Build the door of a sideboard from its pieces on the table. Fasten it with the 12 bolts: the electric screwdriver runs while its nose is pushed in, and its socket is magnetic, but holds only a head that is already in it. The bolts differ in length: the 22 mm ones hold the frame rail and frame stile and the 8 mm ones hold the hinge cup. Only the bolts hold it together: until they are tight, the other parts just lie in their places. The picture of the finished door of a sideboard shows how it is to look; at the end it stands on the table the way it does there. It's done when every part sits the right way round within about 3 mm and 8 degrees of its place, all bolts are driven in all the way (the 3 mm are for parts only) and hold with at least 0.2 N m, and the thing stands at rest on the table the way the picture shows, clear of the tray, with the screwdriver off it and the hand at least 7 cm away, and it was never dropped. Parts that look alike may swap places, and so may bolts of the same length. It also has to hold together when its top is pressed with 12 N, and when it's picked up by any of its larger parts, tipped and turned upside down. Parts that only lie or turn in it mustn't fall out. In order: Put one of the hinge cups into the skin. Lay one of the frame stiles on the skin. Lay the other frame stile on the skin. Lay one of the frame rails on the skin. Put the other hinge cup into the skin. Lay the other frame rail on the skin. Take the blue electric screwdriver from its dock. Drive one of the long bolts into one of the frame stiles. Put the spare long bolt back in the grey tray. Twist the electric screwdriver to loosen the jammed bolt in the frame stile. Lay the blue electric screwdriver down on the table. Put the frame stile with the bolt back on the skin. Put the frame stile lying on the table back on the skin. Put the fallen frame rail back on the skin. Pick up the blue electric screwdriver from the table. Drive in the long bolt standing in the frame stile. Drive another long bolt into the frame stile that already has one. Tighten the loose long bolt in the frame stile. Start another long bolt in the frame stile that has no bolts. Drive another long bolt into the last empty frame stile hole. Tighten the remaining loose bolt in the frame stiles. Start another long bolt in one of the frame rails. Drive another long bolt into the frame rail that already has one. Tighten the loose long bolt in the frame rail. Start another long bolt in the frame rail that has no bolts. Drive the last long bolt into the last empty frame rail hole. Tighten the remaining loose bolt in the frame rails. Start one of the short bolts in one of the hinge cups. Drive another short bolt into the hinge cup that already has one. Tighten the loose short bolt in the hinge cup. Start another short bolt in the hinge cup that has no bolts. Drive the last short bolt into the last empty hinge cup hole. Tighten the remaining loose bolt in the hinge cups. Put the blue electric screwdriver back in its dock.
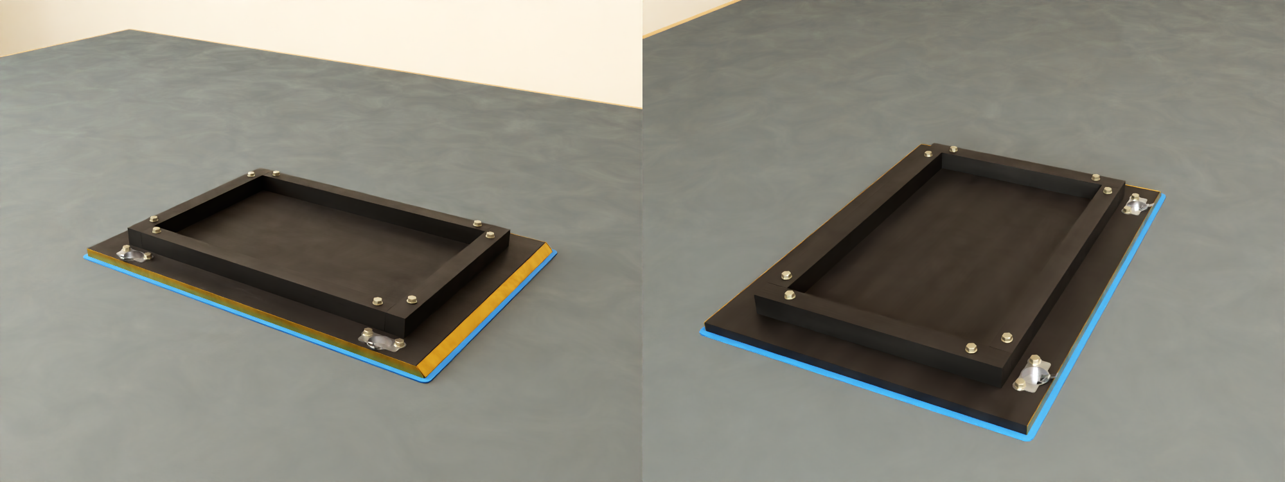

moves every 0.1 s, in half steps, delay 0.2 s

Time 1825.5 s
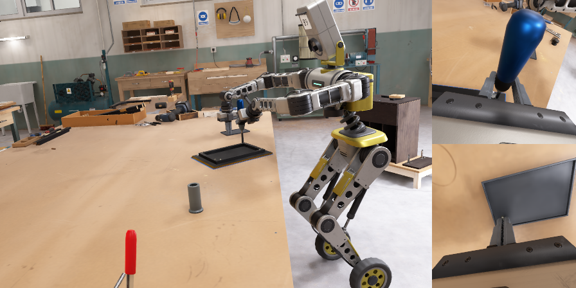C515 R512624779500600500592500539002e576557809 L526594715463549579590500543035e576558607

hold
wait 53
R500496500
R500488500
R500472500 L500500500
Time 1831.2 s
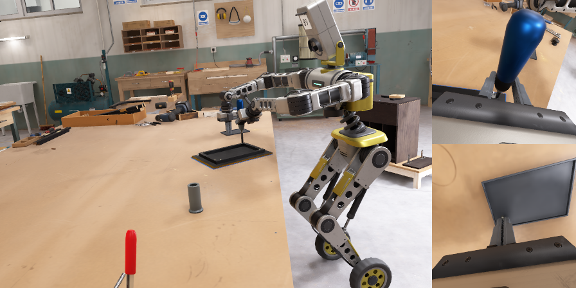C515 R512624779500600500592500539002e576557809 L525594715463549579590500543035e576558607

R500462500
R500458500
R500460500 L502502499
R500468500
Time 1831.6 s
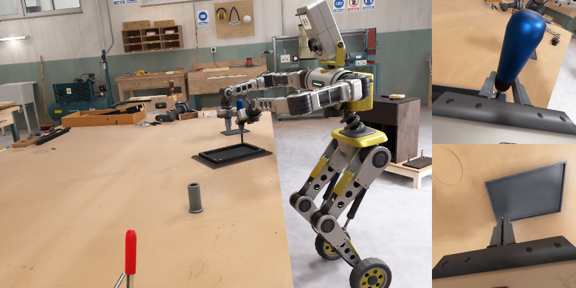C515 R512618779500600500592500539002e576555810 L525594715463549579590500543035e576558607

R500480500 L502504499
R500492500 L500506500
hold
L500508500
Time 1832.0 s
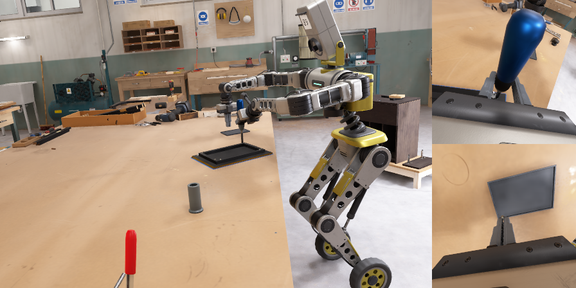C515 R512612779500600500592500539002e577554810 L525594715463549579590500543035e576559607

L500510500499500498500
L501512502
L501512502
L500512500497500500500
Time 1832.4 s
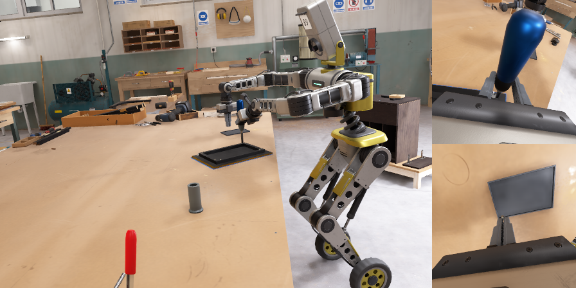C515 R512612779500600500592500539002e577554810 L525594715463549579590500543035e576559607

L499510498496500498500
L499510498
L499510498496500498500
L499510498496500498500
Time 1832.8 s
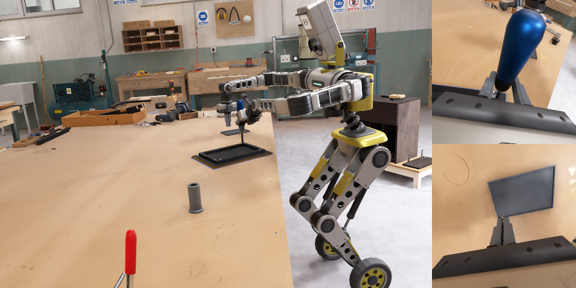C515 R512612779500600500592500539002e577554810 L525595715463550579590500543035e576559607

hold
hold
L500508497
hold
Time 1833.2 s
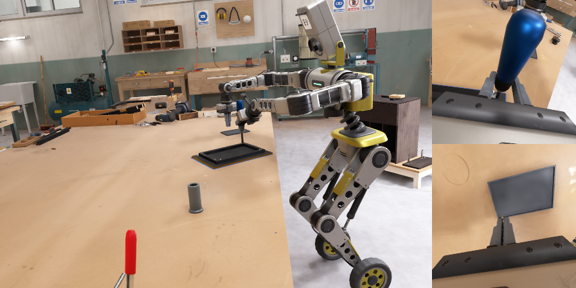C515 R512612779500600500592500539002e577554810 L525595715463550578590500543035e576559607

hold
hold
hold
hold
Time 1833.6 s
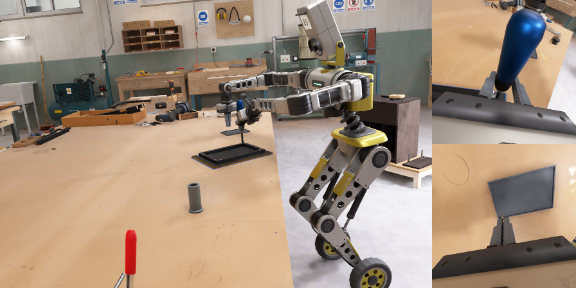C515 R512612779500600500592500539002e577554810 L525595715463550578590500543035e576559607

hold
hold
hold
hold
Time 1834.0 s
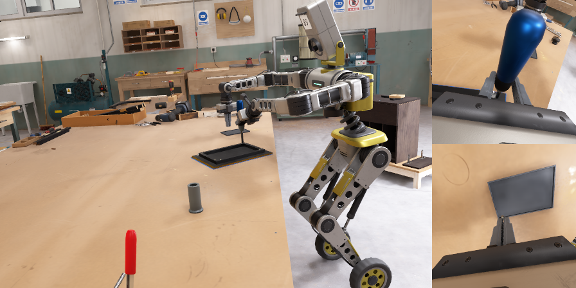C515 R512612779500600500592500539002e577554810 L525595715463550578590500543035e576559607

hold
hold
hold
hold
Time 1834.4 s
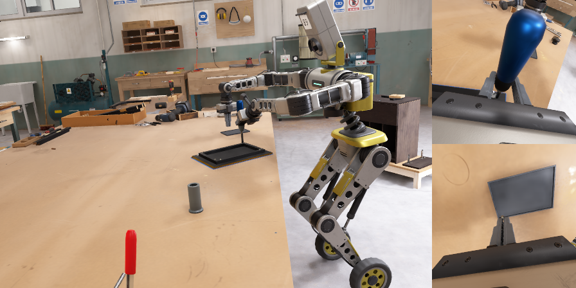C515 R512612779500600500592500539002e577554810 L525595715463550578590500543035e576559607

hold
hold
hold
hold
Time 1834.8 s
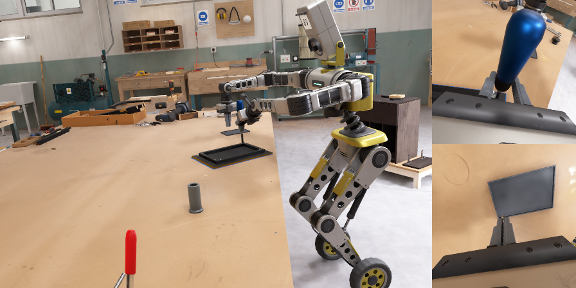C515 R512612779500600500592500539002e577554810 L525595715463550578590500543035e576559607

L500506497
L500502497e497488503
Re500496500 L500496497
L500490497
L500484497
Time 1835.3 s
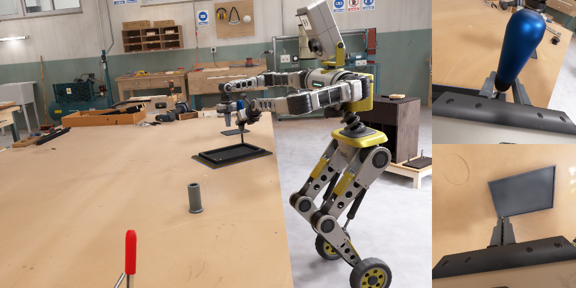C515 R512612779500600500592500539002e577554810 L525595715463550578590500543035e576558607

L502480496
L502482496
hold
hold
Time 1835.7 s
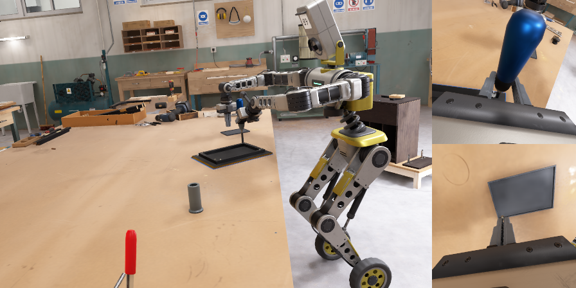C515 R512612779500600500592500539002e576553810 L525592715463551578590500543035e576555607

hold
hold
hold
hold
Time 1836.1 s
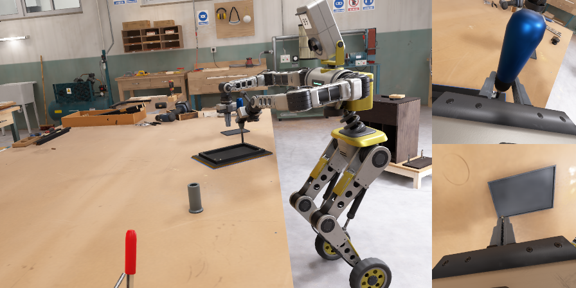C515 R512612779500600500592500539002e576553810 L525592715463551578590500543035e576555607

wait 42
R500500497 L500496500
R501498489497492500500 L500488500
R502498475490482501500 L500478500500498500500
R502498453482464500500 L498464491500494500500
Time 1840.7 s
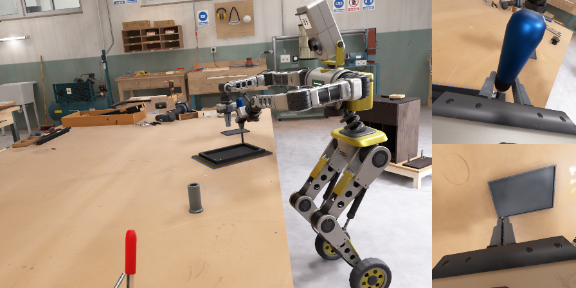C515 R512612778500600500592500539002e576553810 L525592715463552578590500543035e576555607

R502496432474450501500 L493454480499486498500
R500494418468440506500 L485448458497472497500
R501494412464434510500 L477444440496460498500
R502492411462432514500 L470442426497450500500
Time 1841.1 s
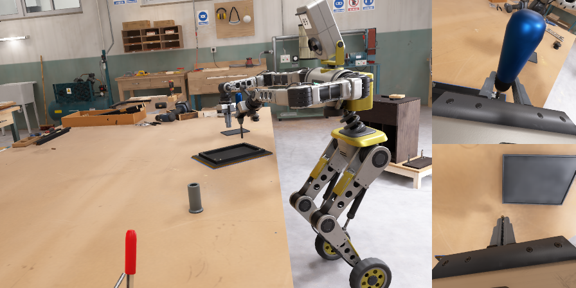C515 R512612769501599488580506559002e575554809 L524585713460552575588500547035e576551606

R502492411463434519500 L467442420500444500500
R501490409463436521500 L468442417501442502500
R500490408461438526500 L470444417503444503500e512470487
R500490408461440531500 L473450420502446506500
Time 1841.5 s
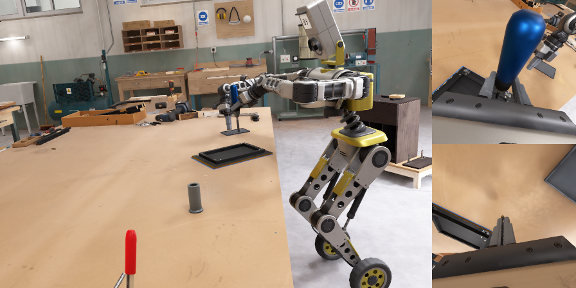C515 R512610748504592461536535586002e572557807 L518572696434554553563500578035e580546600

R501488409461442534500 L478458426502452506500
R501488409462444538500e483520480 L483474443501464504500
R501490409460448543500 L489488462501476504500
R502488411459450544500 L493500482500486503500
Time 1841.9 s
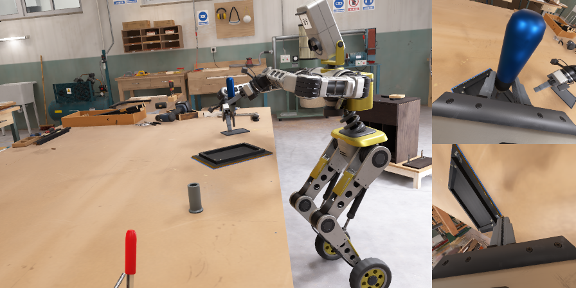C515 R512608728508579439488562578002e569561803 L513562680418551526530500595035e582541598

R502488414458454547500 L498506494
R502488414458458552500
R502488414458462555500
R499486413459464557500
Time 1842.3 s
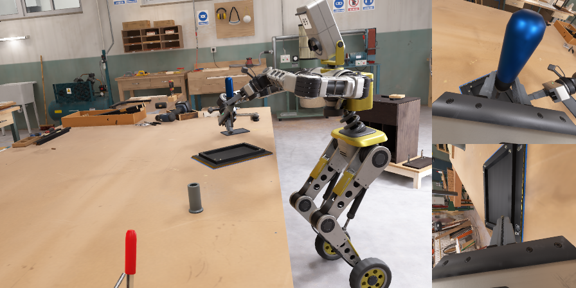C515 R513606712510562422448570549002e565568797 L511562676415549519522500598035e582541598

R499486413458468558500
R500488415457474561500
R500488418457478561500
R498488425460482558500
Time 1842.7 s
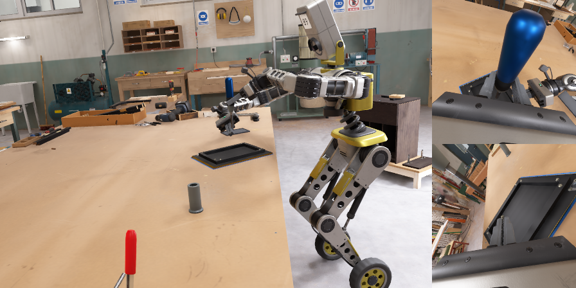C515 R513603691512537408411546507002e562579788 L511563676415550519522500598035e582541598

R499490435467488550500
R502494453476492537500
R502496472486496523500
R499498487492498509500
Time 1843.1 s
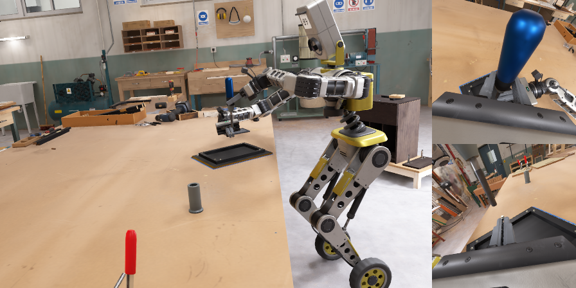C515 R512601677512518402401512489002e562590776 L511563676415550519522500598035e582541598

R499498496497500503500
hold
hold
hold
hold
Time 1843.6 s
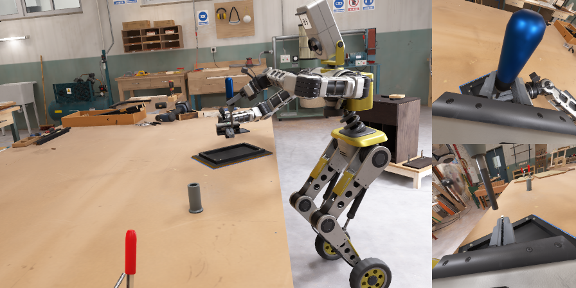C515 R513600673513512402401500487002e562593772 L511563676415550519522500598035e582541598

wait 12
L499502498
L496506495
L495512491
L495516491
L498518494
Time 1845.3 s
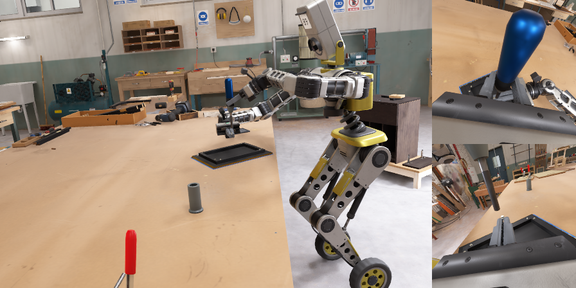C515 R513600673513512402401500487002e562593772 L511564676415550519522500597035e582542598

L497514497
L499510498
L502508499
L503506500
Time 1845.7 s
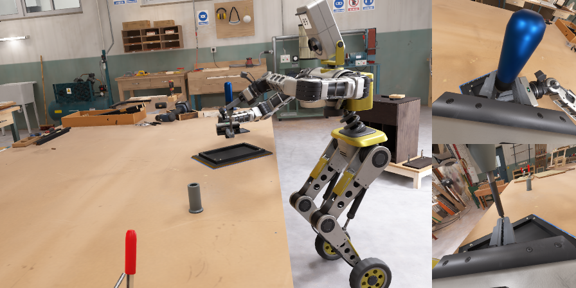C515 R513600673513512402401500487002e562593772 L510568674415550519522500598035e582544597

L501504502
L501506502
L501508502e500496500
L500510500
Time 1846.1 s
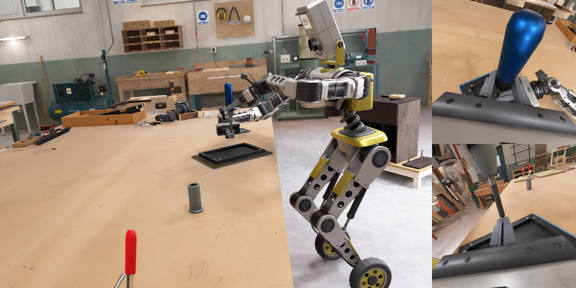C515 R513601673513512402401501487002e562593772 L510569674415549519522500598035e582545597

L500510500500500497500
R502494499 L500510500
L501508502
L501508502
